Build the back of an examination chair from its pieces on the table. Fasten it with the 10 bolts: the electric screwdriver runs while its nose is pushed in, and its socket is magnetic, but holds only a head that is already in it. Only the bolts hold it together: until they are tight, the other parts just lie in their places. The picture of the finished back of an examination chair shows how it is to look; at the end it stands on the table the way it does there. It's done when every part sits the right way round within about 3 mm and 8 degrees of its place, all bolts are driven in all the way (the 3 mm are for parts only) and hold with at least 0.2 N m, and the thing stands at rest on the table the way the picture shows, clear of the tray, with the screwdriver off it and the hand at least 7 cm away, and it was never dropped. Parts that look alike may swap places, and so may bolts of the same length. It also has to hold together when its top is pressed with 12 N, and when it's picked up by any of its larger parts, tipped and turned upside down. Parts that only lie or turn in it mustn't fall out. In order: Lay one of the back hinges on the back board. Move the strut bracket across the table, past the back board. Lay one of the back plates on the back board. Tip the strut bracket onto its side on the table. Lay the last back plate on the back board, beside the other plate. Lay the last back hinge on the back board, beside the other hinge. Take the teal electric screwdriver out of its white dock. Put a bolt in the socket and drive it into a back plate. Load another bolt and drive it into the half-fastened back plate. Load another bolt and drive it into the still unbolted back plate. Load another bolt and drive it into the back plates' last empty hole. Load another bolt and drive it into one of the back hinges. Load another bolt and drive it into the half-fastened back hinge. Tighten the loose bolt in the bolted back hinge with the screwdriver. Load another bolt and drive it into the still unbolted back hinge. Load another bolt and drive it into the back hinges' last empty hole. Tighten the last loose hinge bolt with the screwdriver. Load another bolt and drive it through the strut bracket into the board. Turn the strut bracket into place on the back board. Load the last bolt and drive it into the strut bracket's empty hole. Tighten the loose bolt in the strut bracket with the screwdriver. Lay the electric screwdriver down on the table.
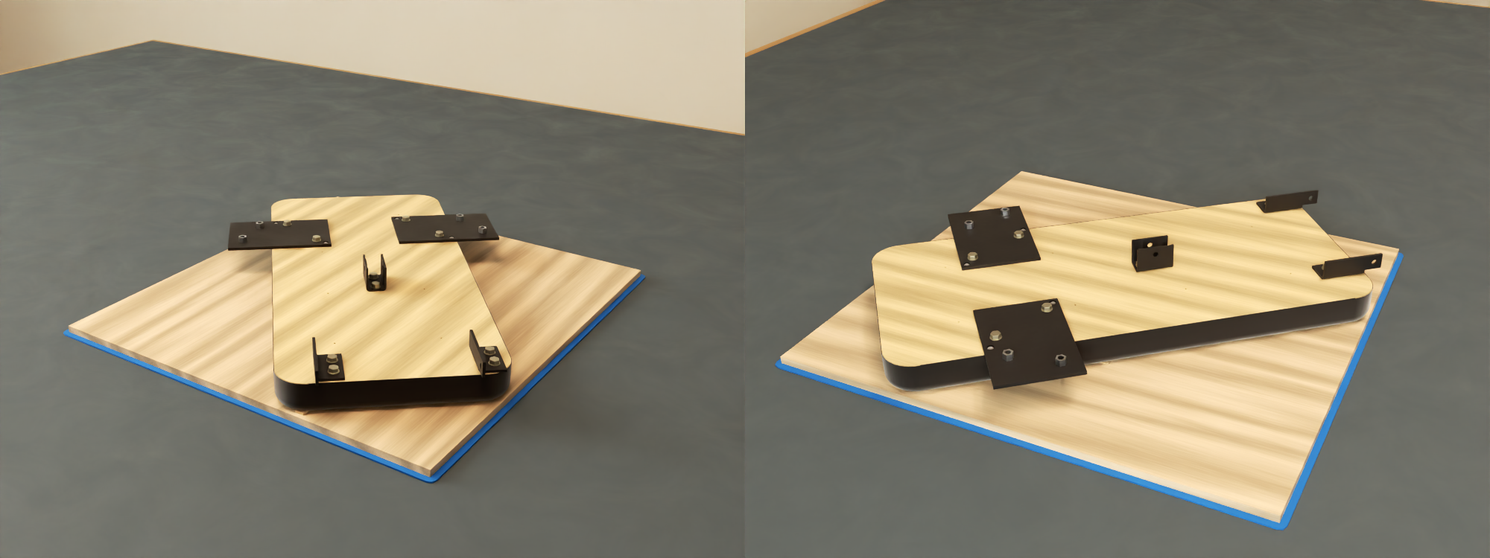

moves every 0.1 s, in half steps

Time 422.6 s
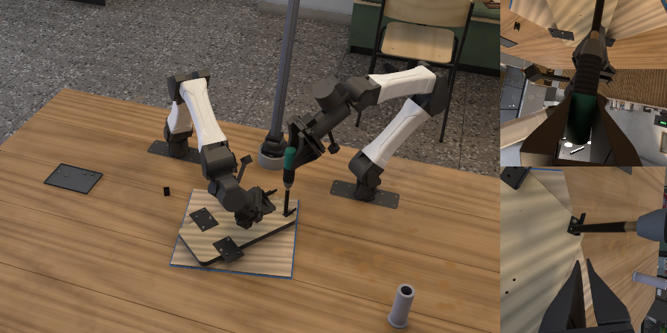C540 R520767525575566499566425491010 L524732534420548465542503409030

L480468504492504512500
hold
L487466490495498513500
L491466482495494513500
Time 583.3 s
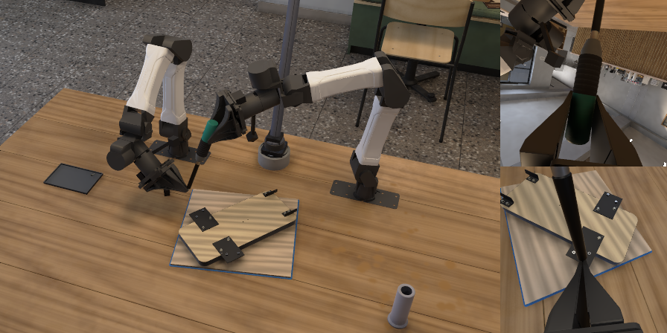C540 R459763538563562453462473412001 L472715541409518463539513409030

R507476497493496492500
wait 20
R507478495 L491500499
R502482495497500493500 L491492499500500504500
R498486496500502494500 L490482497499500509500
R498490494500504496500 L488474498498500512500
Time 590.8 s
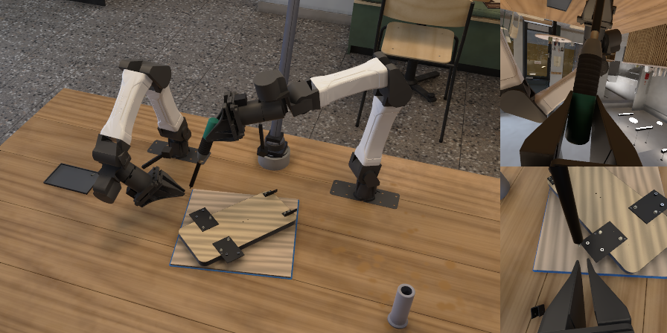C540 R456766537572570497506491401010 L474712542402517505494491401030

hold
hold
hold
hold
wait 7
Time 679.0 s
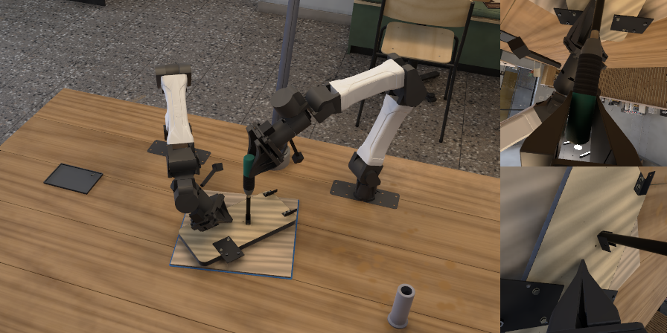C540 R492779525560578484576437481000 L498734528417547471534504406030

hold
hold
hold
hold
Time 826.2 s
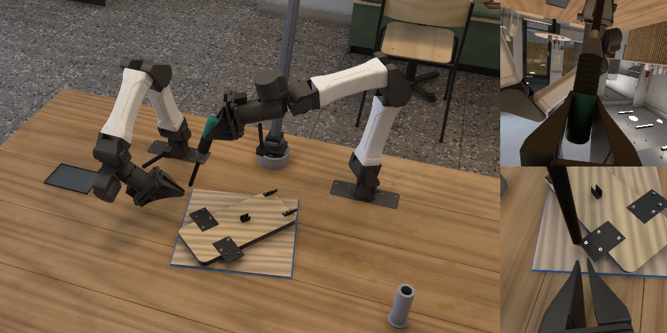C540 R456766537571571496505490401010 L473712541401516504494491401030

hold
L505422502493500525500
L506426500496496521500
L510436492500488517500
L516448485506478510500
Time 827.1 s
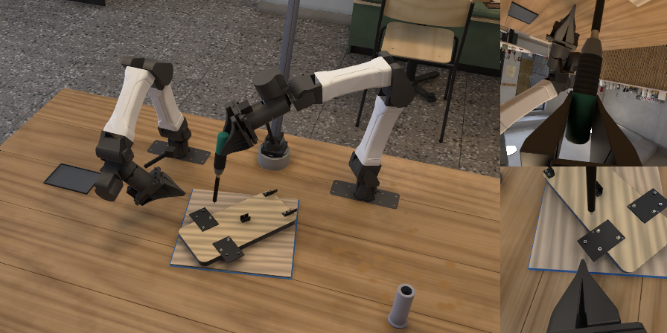C540 R458767537567574494508484402000 L483721534411537472531503405030

R545510499453482534500 L558468463508444499500
R557514487440478538500 L552460468502452506500
R567516479434478535500 L537452474497464510500
R573514477436482528500 L517446484495478515500
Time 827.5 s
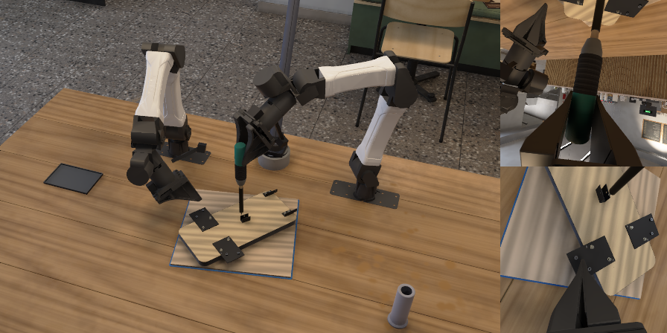C540 R470770534552581471529451418000 L493725529428547450557500418030

R580508474437486521500 L505444491497488519500
R586504473441486513500
R586504478449488508500
R579510487462490502500
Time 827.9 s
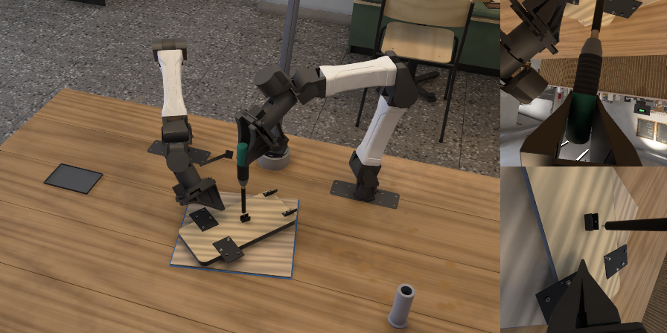C540 R487771529549570448541429443000 L494725528429547448559501419030

R565510495474492500500
R540508499485496500500
R520510501494498500500
R506514504500500500500
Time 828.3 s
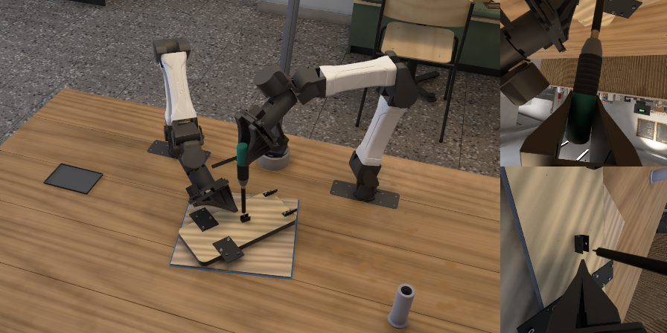C540 R495771528551563442542423453000 L494725528429547448559501419030

hold
hold
hold
hold
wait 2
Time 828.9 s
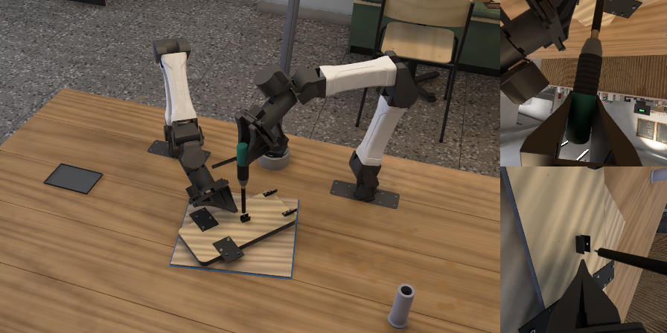C540 R495771529552563442542423453000 L494725528429547448559501419030

hold
hold
hold
hold
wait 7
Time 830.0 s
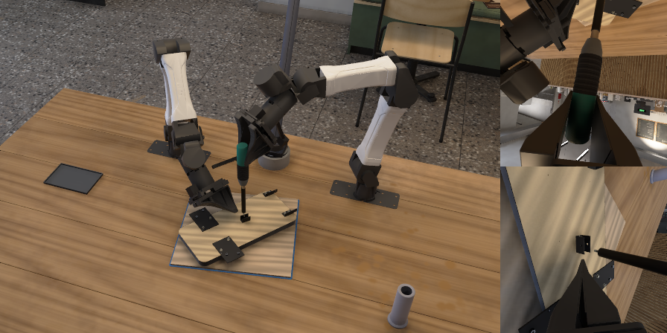C540 R495771529552563442542423453000 L494725528429547448559501419030

hold
hold
hold
hold
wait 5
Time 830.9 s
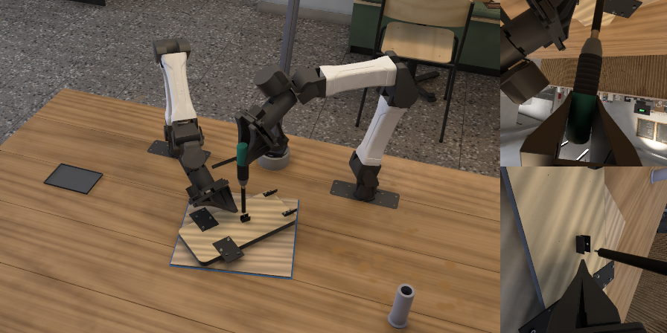C540 R495771529552563442542423453000 L494725528429547448559501419030

hold
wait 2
R501512502 L492452497
R501516502 L491458495
R503522501 L491464493
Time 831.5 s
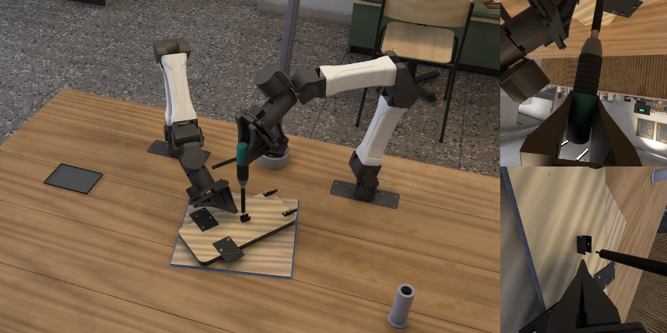C540 R495772529551563442542423452000 L494725528429547448559501419030

R504528500 L491470493496496517500
R507524497 L493474492
R510514492499502498500 L493474488
R508506488 L492474490496496517500
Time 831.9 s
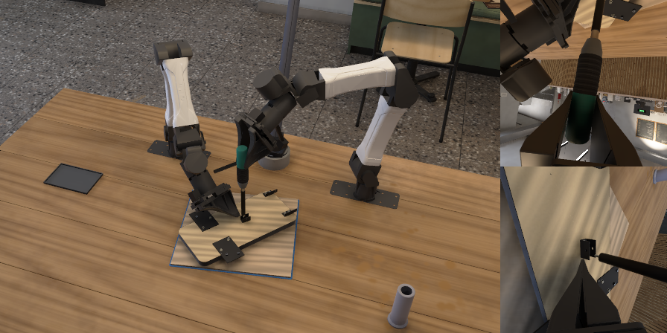C540 R496775528552562442541422453000 L494728528429547448560501420030

R506504489 L492468490
hold
hold
R503500492 L490458491
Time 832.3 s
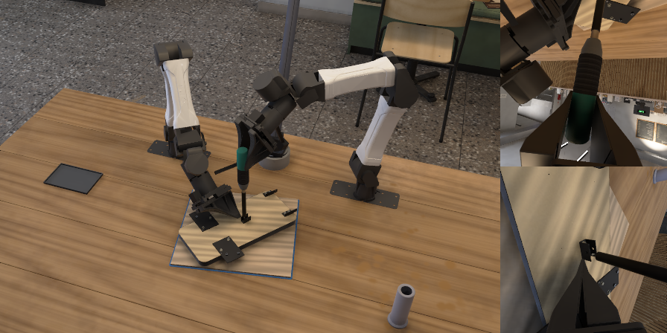C540 R497775527552563442541422453000 L494729528430548448560500420030

hold
hold
hold
R501498493498502501500
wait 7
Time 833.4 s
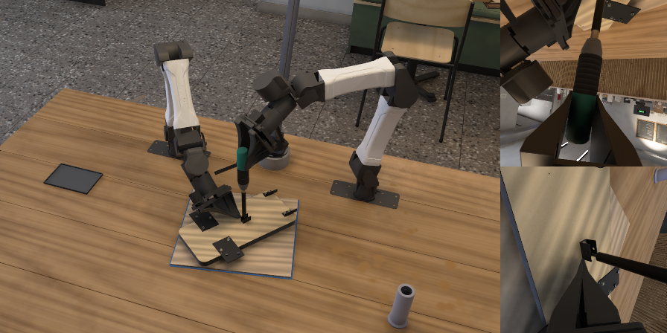C540 R497775527552563442541422452000 L494729528430548448560500420030

hold
hold
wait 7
R501500497497500503500
R502500499
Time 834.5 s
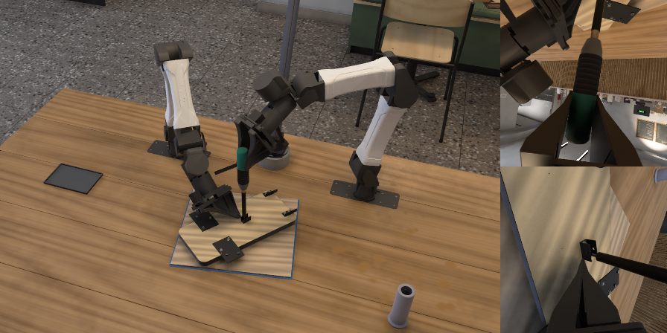C540 R497776527552563442542422453000 L494729528430548448560500420030

R502500499497500503500
R500500500
hold
hold
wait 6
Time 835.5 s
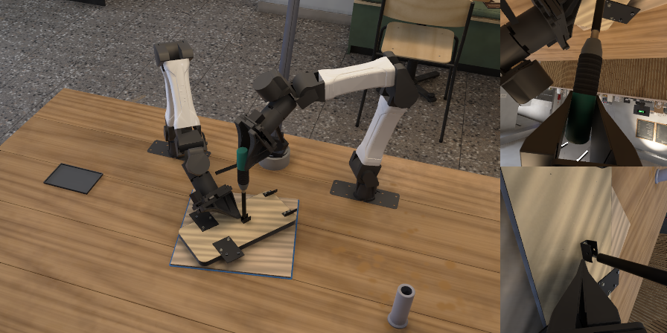C540 R497776527551563442542423453000 L494729528430548448560500420030

hold
hold
hold
hold
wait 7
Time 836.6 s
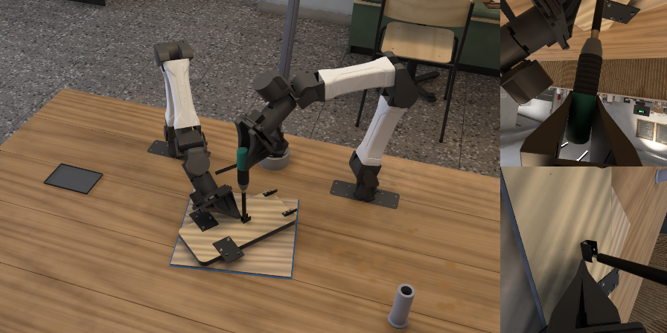C540 R497776527551563442542423453000 L494729528430548448560500420030

R498502501501500502500
R498506501503500501500
R501510502
R501512502503500501500
R493524509509500505500
R488542524515502511500
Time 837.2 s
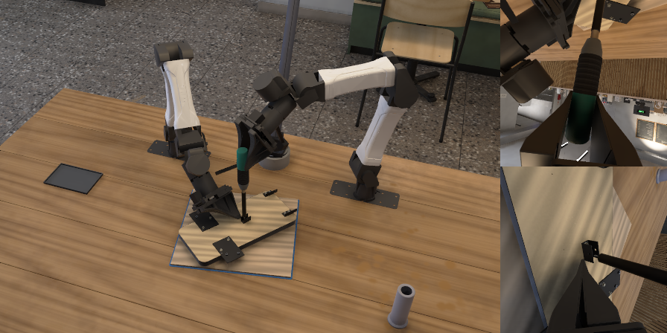C540 R497777528551564442542423452000 L494729528430548448560500420030

R478562537524502516500
R468580550531504522500
R462596561537504526500
R453612569541506533500
R444628581546506539500
R435644589552508543500
R426658599557508550500
R416672608562510557500
R413674611563510559500
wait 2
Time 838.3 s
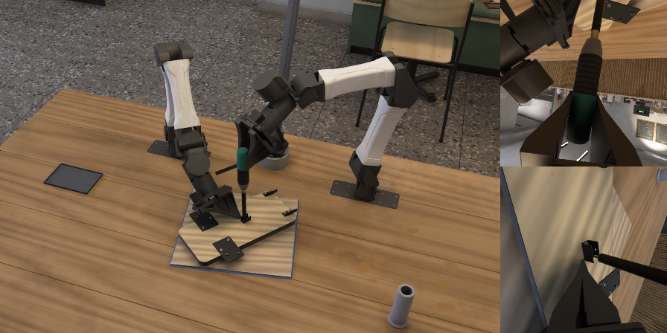C540 R497779529550566444543425450000 L494729528430548448560500420030

hold
hold
hold
hold
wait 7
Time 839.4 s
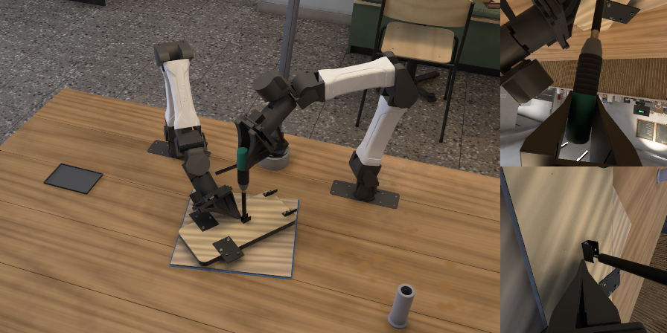C540 R497779529550566444543425450000 L494729528430548448560500420030

hold
hold
hold
hold
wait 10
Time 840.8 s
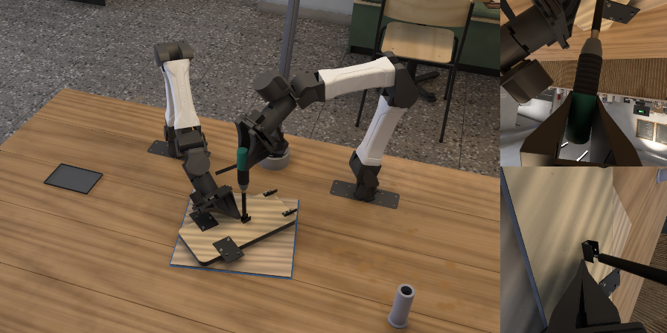C540 R497779529550566444543425450000 L494729528430548448560500420030

hold
hold
hold
hold
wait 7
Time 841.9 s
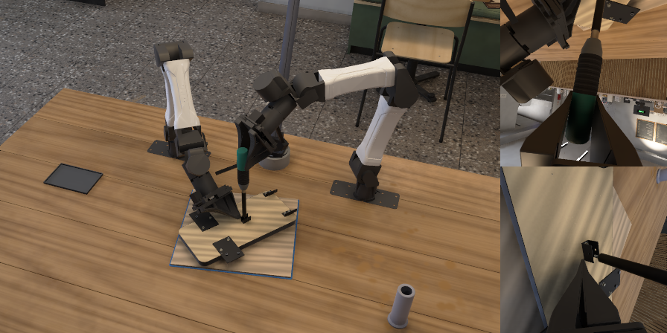C540 R497779529550566444543425450000 L494729528430548448560500420030

hold
hold
hold
hold
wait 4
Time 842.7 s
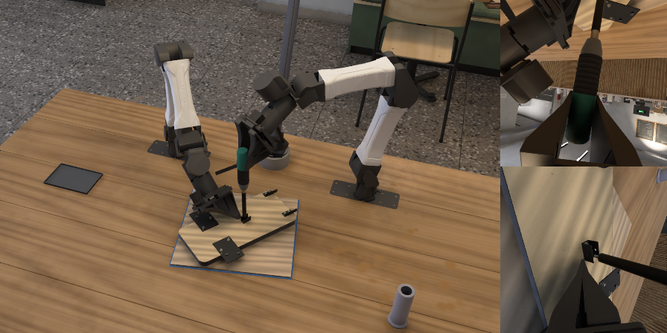C540 R497779529550566444543425450000 L494729528430548448560500420030

hold
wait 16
L488460492
L484466492495498515500
L482470492496498512500
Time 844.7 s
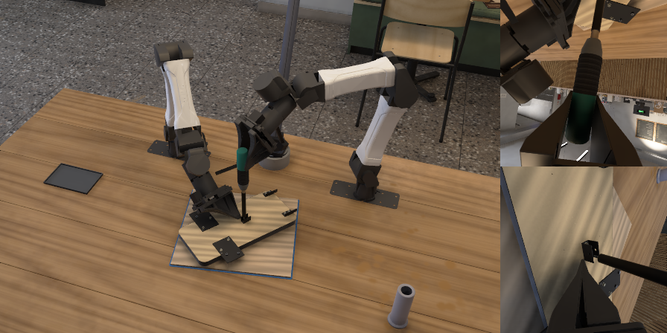C540 R497779529550566444543425450000 L494729528429548448560500420030

L482472492
L481472490496498512500
L483472490496498512500
L482472492496498512500
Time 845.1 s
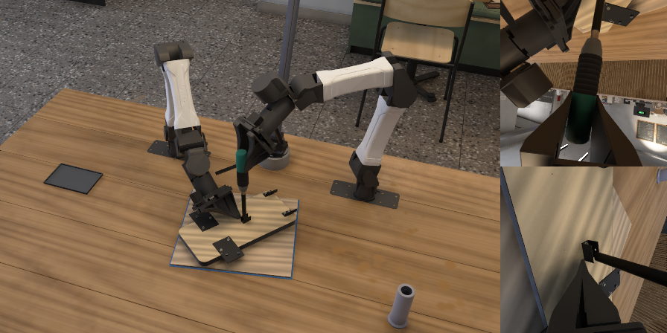C540 R497779529550566444543425450000 L494731528430549448560500420030

L482470492496498512500
L482470492
hold
L484466492
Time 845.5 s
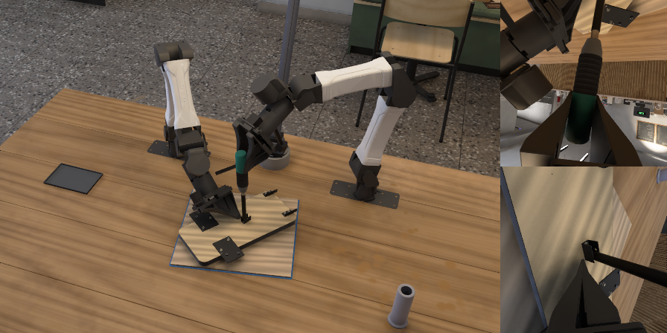C540 R497779529550566444543425450000 L493731528430550448560499420030

hold
hold
hold
hold
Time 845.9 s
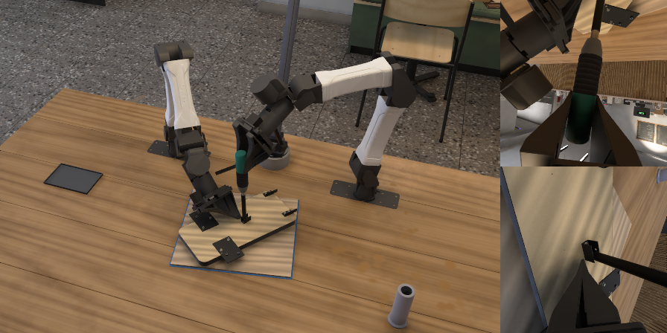C540 R497779529550566444543425450000 L493731528430550448560499420030

hold
hold
hold
hold
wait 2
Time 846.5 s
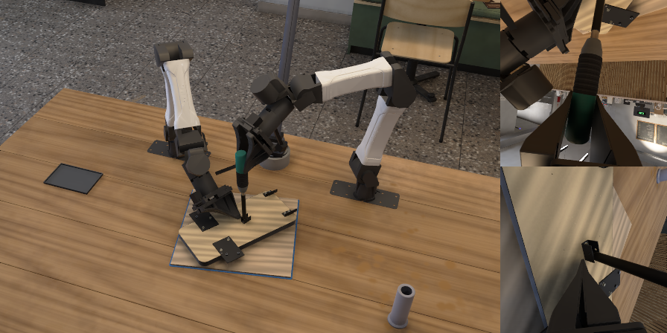C540 R497779529550566444543425450000 L493731528430550448560499420030

hold
hold
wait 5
L484470493496498512500
L491492499499500507500
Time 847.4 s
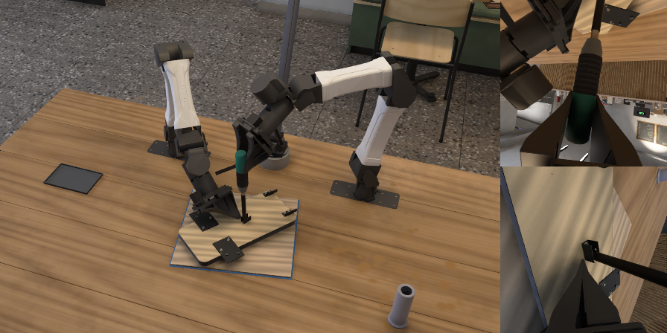C540 R497779529550566444543425450000 L493731528430550448559500420030

L502518504502502499500
L512548508506502489500
L524576516510504477500
L537598522514504466500
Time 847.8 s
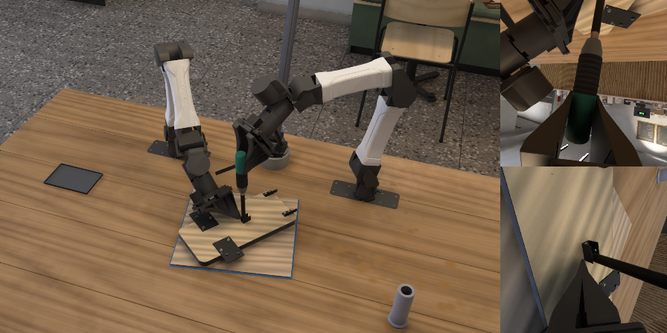C540 R497779529550566444543425450000 L493733529430550449559500419030

L548610523516504459500
L530556509508502477500
L508500493497498499500
L501492493497498503500
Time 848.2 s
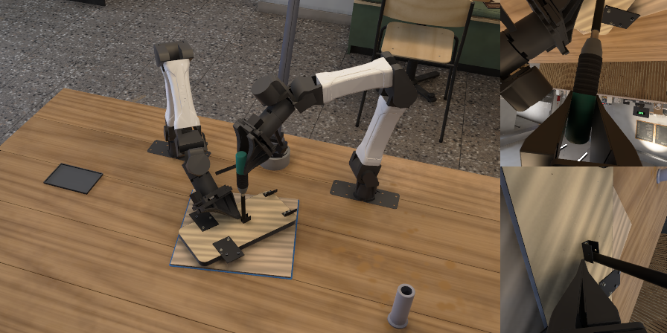C540 R497779529550566444543425450000 L494732528430549448560500420030

L498492496497500503500
hold
hold
hold
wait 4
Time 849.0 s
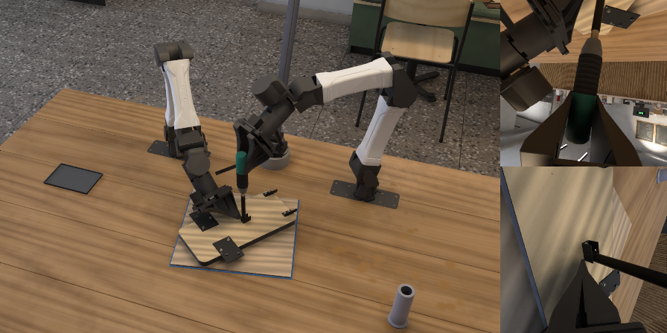C540 R497779529550566444543425450000 L494732528430549448560500420030

hold
hold
hold
hold
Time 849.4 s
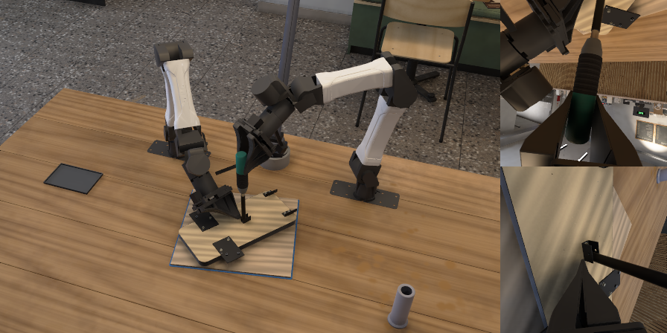C540 R497779529550566444543425450000 L494732528430549448560500420030

hold
hold
hold
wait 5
R411670610 L498500496499500503500
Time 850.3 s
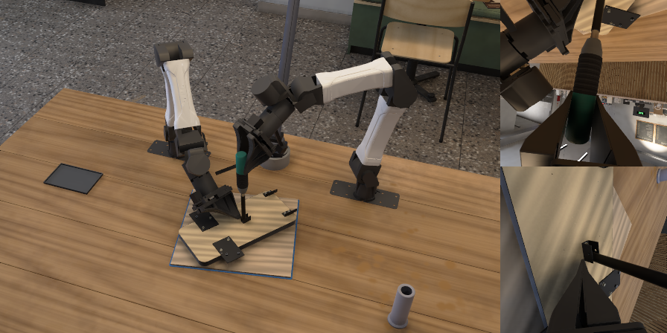C540 R497779529550566444543425450000 L494732528430549448560500420030

R412674613559510556500 L500518496499500498500
R411676616558510552500 L505540496501500491500
R408680619558510552500 L516562498503502481500
R409682621561510553500 L528582499505502470500
